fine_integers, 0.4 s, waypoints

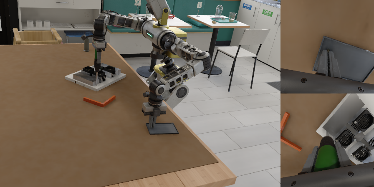R 469 81 183, 1 0 -100, 0 -100 0, 37. L 321 577 17, 0 0 -100, -100 10 0, 2. Base. Camera 946 1704 818, -39 -81 -44, -92 38 11
46902,8053,18257,-31391,-5,-140,3696,32060,57685,1678,-21089,23230,-17,224,0,0,0

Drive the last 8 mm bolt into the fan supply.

46907,8049,17874,-31398,-2,-109,7,32152,57651,3004,-21090,23241,-15,488,-7,0,0
